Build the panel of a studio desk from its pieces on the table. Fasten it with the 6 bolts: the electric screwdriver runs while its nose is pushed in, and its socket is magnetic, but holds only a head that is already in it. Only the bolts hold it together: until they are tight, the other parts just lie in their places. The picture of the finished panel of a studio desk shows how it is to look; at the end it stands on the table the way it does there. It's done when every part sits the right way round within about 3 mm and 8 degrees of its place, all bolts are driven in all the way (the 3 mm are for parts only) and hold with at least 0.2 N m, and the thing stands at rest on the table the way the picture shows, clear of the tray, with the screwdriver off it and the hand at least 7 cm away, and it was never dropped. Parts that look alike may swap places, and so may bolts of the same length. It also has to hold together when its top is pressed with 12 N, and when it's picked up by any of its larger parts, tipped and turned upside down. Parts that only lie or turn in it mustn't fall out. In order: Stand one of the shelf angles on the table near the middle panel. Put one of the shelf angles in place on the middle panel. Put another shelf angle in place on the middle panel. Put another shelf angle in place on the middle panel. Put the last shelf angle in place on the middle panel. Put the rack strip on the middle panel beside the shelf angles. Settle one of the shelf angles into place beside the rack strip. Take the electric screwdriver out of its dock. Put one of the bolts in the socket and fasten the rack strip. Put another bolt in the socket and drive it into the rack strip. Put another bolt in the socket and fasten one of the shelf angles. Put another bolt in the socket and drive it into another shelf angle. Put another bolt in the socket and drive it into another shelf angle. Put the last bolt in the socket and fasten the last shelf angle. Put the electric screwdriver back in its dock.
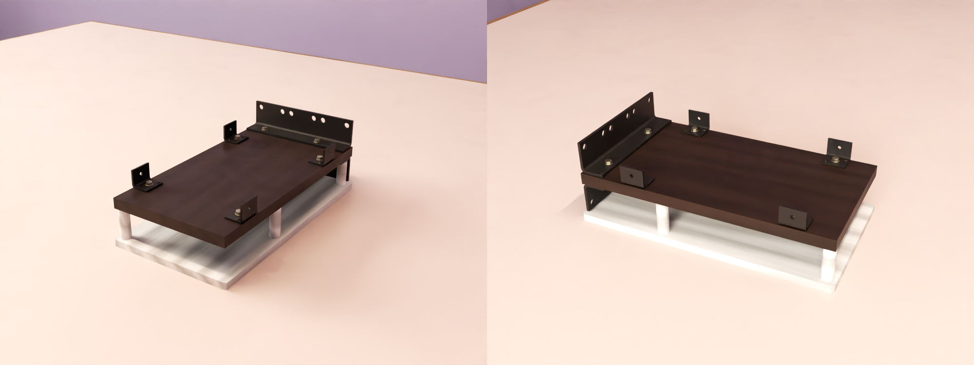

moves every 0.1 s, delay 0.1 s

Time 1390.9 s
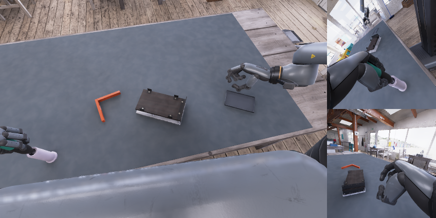C563 R569623342438577485442468575003t517532607i525560609m506544575r487540566e618529279 L375624280499600502407500463024t517473623i525434624m506430624r486439621e390577192

L500500500i499521493m499517493
L501502500i499521493m499517493
L501503500i499521493m499517493
L501502500i499521492m499517493
L500502500i499521492m499517493
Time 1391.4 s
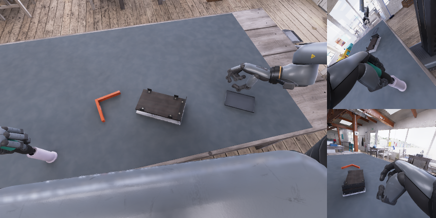C563 R569623342438577485442468575003t517532607i525560609m506544575r487540566e618529279 L375625280499600502407500463024t517473623i525433625m506430624r486439621e391578192

L500502500i499521492m499517493e500498498
L500503500i499521492m499517493
L500499500i499521492m499517493
Lm499517493
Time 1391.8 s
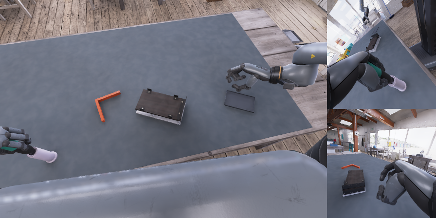C563 R569623342438577486442468575003t517532607i525560609m506544575r487540566e618529279 L375625280499600502407500463024t517473623i525434624m506431624r486439621e390577193

Li499521493m499517493
Li499521493m499517493
Li499521493m499517493
Li499521492m499517493
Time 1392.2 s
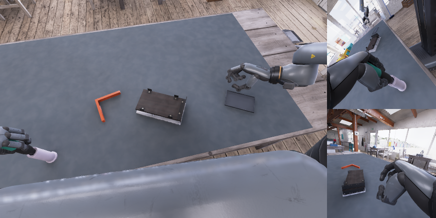C563 R569623342438577485442468575003t517532607i525560609m506544575r487540566e618529279 L375626280499600501407500463024t517473623i525434625m506430624r486439621e390577192

Li499521492m499517493
L500500500i499521492m499517493
L501502500i499521492m499517493
L501503500i499521492m499517493
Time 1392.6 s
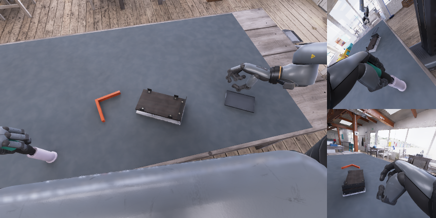C563 R569623342438577485442468575003t517532607i525560609m506544575r487540566e618529279 L375626280499600501407500463024t517473623i525434624m506430624r486439621e391577192

L500503500i499521492m499517493
L500503500i499521492m499517493
L501503500m499517493
L501503500m499517493
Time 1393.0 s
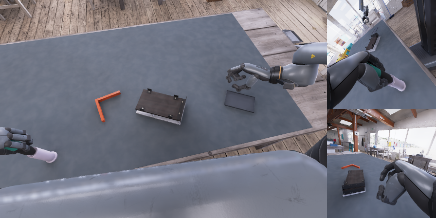C563 R569623342438577486442468575003t517532607i525560609m506544575r487540566e618529279 L375627280499600501407500462024t517473623i525434624m506430624r486439621e391578193

L500499500i499521493m499517493
L500498501i499521493m499517493
Lm499517493
Li499521492m499517493
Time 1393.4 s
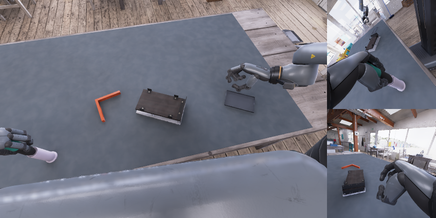C563 R569623342438577485442468575003t517532607i525560609m506544575r487540566e618529279 L375628280499600501407500463024t518473623i525434625m506430624r486439621e391578193

Li499521492m499517493
Li499521492m499518492
Li499521492m499517492
L500500501i499521492
L500502501i499521492
L500504501i499521493m499517493
L500499500i499521493m499517493
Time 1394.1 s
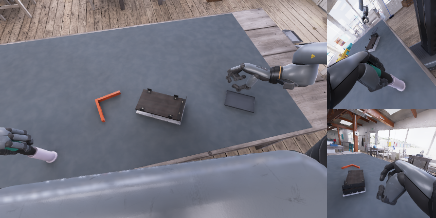C563 R569623342438577486442468575003t517532607i525560609m506544575r487540566e618529279 L375628280499600501407499463024t518473623i525434624m506431624r486439621e390578193

L500498501i499521493m499517493
Li499521492m499517493
Li499521492m499517493
Li499521492m499517493
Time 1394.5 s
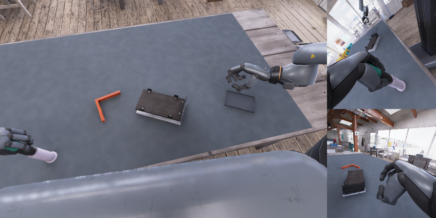C563 R569623342438577485442468575003t517532607i525560609m506544575r487540566e618529279 L375628280499600501407500463024t518473623i525434624m506430624r486439621e391578193

Li499521492
L501500501t503469489i499517495m499514495
Lt501488497i500507498m499506498
Lt500501500i500499500m500499500
Lr500498500
Lt500501500i500498500m500498500r500497500
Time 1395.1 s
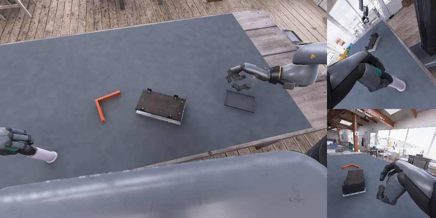C563 R569623342438577486442468575003t517532607i525560609m506544575r487540566e618529279 L376628280499600501407499463028t518476624i525432625m506429625r486438621e391578193

Lt500501500i500498500m500498500r500497500
Lt500504499i500495500m500495500r499494500
Lt499511499i501489500m500490500r499486500
Lt499516499i501485500m500486500r499487500
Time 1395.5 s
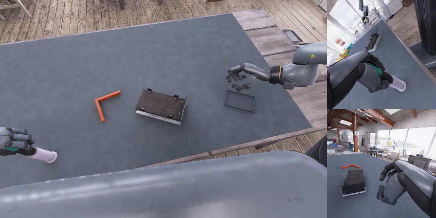C563 R569623342438577485442468575003t517532607i525560609m506544575r487540566e618529279 L376628280499600502407500463039t518480623i526426625m506424625r485430621e391578193

Lt499511500i501490500m500490500r499485500
Lm500496500
Lt500500501i500499500m500501500
hold
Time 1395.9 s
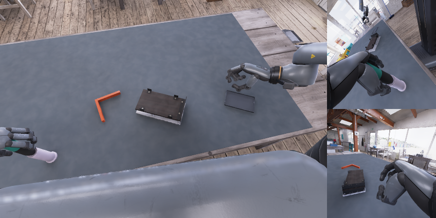C563 R569623342438577485442468575003t517532607i525560609m506544575r487540566e618529279 L376628280499600502407500463059t517491624i527417625m506415625r484416621e391578193

Lt500499500
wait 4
L500496500
L500485499
L500474499
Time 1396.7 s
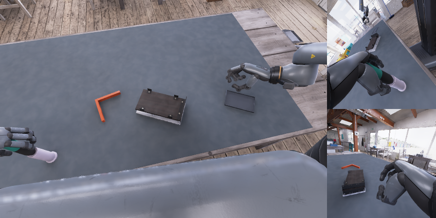C563 R569623342438577485442468575003t517532607i525560609m506544575r487540566e618529279 L376625280499600502407500463058t517490623i527416625m506416625r484416621e391577192

L500470499
L500470499
L500470499500500500500
L500471500
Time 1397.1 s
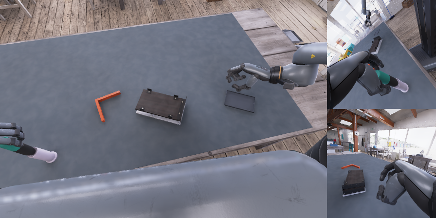C563 R569623342438577485442468575003t517532607i525560609m506544575r487540566e618529279 L375611279499600502407499463058t517490623i527416625m506416625r484416621e389575192

L500475500
L501482500
L501491500
hold
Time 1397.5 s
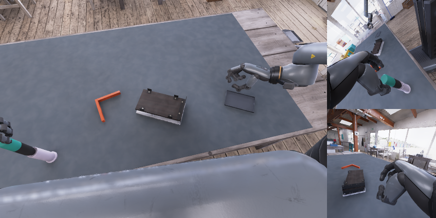C563 R569623342438577485442468575003t517532607i525560609m506544575r487540566e618529279 L376603279499600502407499463058t517490623i527416625m506416625r484416621e388573192

hold
hold
hold
hold
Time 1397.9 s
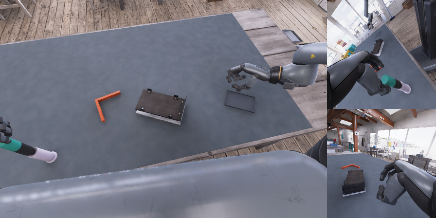C563 R569623342438577485442468575003t517532607i525560609m506544575r487540566e618529279 L376603279499600502407500463058t517490623i527416625m506416625r484416621e388573192

hold
hold
hold
hold
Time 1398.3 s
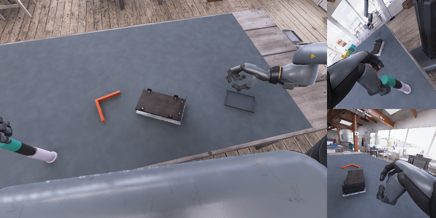C563 R569623342438577485442468575003t517532607i525560609m506544575r487540566e618529279 L376603279499600502407500463058t517490623i527416625m506416625r484416621e388573192

done
